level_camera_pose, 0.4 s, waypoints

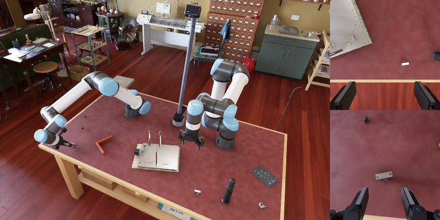R -682 1170 1112, 15 82 56, 93 7 -36, 52. L 163 938 888, -1 100 -1, 91 0 -42, 85. Camera 1252, 1 61 79, 100 -2 0
R329793528515582556593507464052 L541735472499600499591500458085

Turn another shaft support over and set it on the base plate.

R330796528513571569598501481052
